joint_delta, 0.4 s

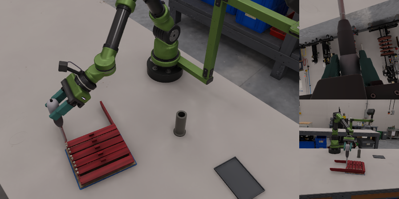R joints -2 23 21 102 -102 41 -87, 571 85 226, 82 -22 -53, 25 97 -2, 40. Camera 744 731 910, -45 -51 -73, -75 67 0

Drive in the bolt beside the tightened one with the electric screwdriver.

R484522498483488515506461
